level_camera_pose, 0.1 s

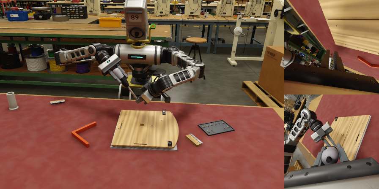R -95 408 1066, 68 60 -43, -73 45 -51, 33. L -13 519 1057, -55 65 53, -49 26 -83, 14. Base. Camera 628, 0 42 91, 100 0 0
R476602516568560457427545449033 L497630514445565553451526417014 B500500500

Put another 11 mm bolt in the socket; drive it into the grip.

R476602517568560457427546448023
